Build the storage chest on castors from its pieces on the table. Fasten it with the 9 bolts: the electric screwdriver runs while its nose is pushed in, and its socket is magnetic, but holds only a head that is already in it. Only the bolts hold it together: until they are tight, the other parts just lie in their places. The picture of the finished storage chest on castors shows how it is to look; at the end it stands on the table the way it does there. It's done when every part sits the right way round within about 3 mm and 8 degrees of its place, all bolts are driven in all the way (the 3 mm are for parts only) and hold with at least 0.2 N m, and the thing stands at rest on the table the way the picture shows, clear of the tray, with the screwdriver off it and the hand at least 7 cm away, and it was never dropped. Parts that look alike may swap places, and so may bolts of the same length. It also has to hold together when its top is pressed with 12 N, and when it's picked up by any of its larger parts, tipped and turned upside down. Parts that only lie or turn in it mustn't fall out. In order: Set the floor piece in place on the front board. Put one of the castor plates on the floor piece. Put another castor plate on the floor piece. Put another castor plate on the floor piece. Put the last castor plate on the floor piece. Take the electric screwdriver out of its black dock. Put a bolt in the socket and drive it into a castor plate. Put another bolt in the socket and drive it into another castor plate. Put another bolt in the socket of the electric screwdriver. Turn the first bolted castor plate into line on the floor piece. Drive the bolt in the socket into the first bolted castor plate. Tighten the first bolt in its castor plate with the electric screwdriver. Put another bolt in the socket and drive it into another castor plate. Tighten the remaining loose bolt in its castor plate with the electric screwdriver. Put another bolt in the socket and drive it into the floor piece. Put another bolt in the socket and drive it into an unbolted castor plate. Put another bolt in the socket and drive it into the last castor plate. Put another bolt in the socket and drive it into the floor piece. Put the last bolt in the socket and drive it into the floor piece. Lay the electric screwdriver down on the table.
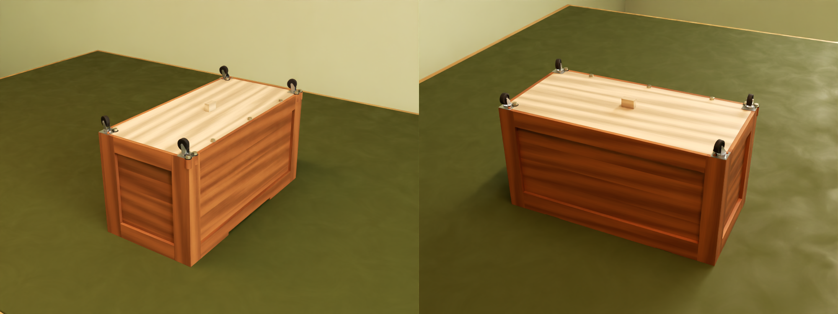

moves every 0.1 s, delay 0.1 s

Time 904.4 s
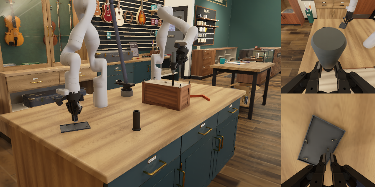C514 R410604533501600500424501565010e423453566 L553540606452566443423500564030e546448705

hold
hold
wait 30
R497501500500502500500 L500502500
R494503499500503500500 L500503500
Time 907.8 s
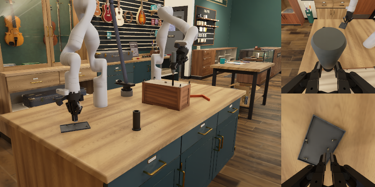C514 R410604533501600500424501565010e423453566 L553540606452566443423500564030e546448704

R491507499500503500500 L500504500
R492509499499503500500
R495509500 L500504500
R499507499500501500500
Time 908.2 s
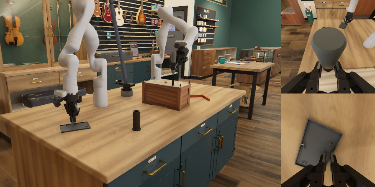C514 R407607532501600499427501568010e421455564 L553540606451566443423500564030e547448704

R502504498
R504502496
R505503495 L500504500
R505502494
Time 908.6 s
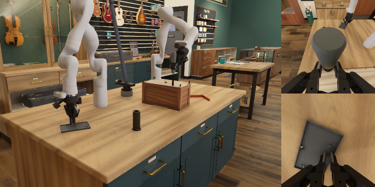C514 R407608531501600499427501569010e422456562 L553541606451566443423500564030e547448704

R503499496 L501504500
R503495499
R505492501
R508490502 L500504499
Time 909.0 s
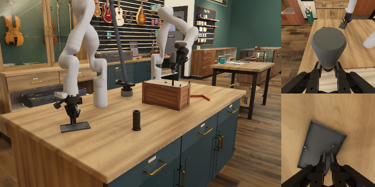C514 R409606530501600500427501569010e423455563 L553541606451566443424500564030e547448704

R508493502
R506496500 L500504500
R503499500
L500504500
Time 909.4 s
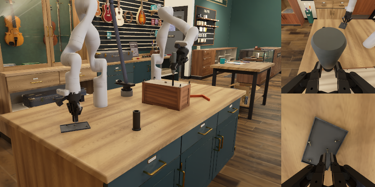C514 R412604530501600500427501569010e426454565 L553541606451566443423500564030e547448704

hold
hold
hold
hold
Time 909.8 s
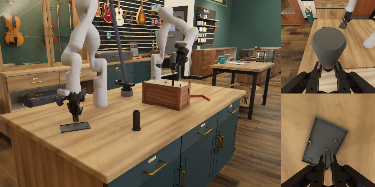C514 R412604531501600500427501568010e426454565 L553541606451566443423500564030e547448704

hold
hold
hold
L500502499
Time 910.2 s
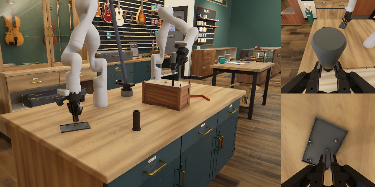C514 R412604530501600500427501569010e425454565 L553541606451566443423500564030e547448704

hold
L500501499
hold
hold
hold
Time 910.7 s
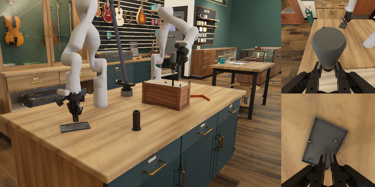C514 R412604531501600500427501569010e425454565 L553541606451566443423499564030e547448704

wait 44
R500502500
R501505501499498500500 L500503500
R501508501499497500500 L500504500
R501510501500497500500 L500504501
R500511501
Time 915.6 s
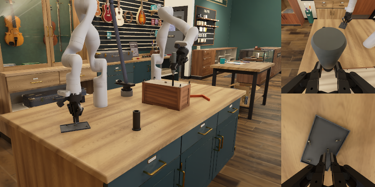C514 R412606531501600499425501566010e424455563 L553541606451566443423500564030e547448704

R500509501500499500500
R500505501 L501504500
hold
hold
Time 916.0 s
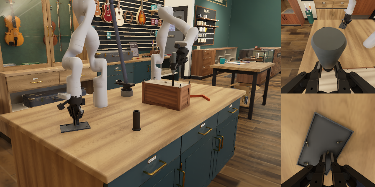C514 R412609531501600499424501565010e424457561 L553541606451566442424500564030e547448704

hold
R500501500500500500497
hold
hold
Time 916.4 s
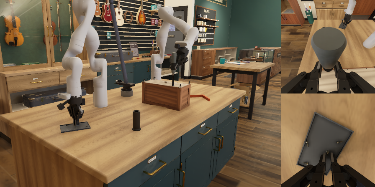C514 R412609531501600499424501565010e424457561 L553541606451565442423499564030e547448704

hold
hold
hold
L500504501
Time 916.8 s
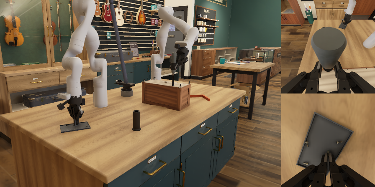C514 R412609531501600499424501565003e424457561 L553541606451565442424499564030e547448704

hold
L500503501
hold
hold
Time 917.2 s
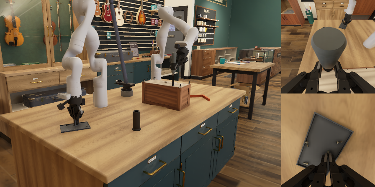C514 R412609531501600499424501565003e424457561 L553541607451565442423500564030e547448704

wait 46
L500504500
hold
L500505499
hold
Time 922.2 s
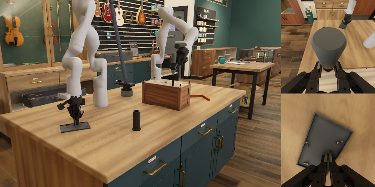C514 R412609531501600499424501565003e424457561 L553541607451566442423500564030e547448704

hold
hold
hold
L500504500
